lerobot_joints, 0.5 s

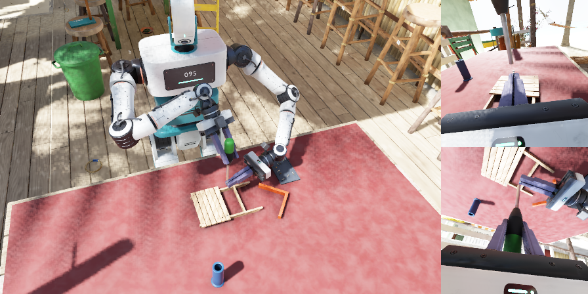R joints 83 12 -76 116 50 -97 76, 464 59 276, 60 22 -77, -34 94 0, 35. L joints 20 48 -49 93 142 -40 77, 448 66 101, 25 -96 -15, -97 -26 0, 2. Torso joints 367. Base. Camera 1231 -249 1186, -66 23 -72, 32 95 1
{"right_j1.pos": 83.5, "right_j2.pos": 11.7, "right_j3.pos": -76.0, "right_j4.pos": 115.6, "right_j5.pos": 50.2, "right_j6.pos": -96.7, "right_j7.pos": 75.5, "right_grip.pos": 27, "left_j1.pos": 20.2, "left_j2.pos": 48.1, "left_j3.pos": -48.6, "left_j4.pos": 93.5, "left_j5.pos": 142.2, "left_j6.pos": -40.5, "left_j7.pos": 77.5, "left_grip.pos": 1, "t1.pos": 367.4, "forward.pos": 0.0, "left.pos": 0.0, "turn_left.pos": 0.0}

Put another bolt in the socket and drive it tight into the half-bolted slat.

{"right_j1.pos": 83.4, "right_j2.pos": 11.8, "right_j3.pos": -76.0, "right_j4.pos": 115.9, "right_j5.pos": 50.1, "right_j6.pos": -96.8, "right_j7.pos": 75.7, "right_grip.pos": 0, "left_j1.pos": 19.7, "left_j2.pos": 47.5, "left_j3.pos": -48.1, "left_j4.pos": 93.1, "left_j5.pos": 142.5, "left_j6.pos": -40.9, "left_j7.pos": 76.6, "left_grip.pos": 0, "t1.pos": 367.6, "forward.pos": -0.2, "left.pos": 0.0, "turn_left.pos": 0.0}
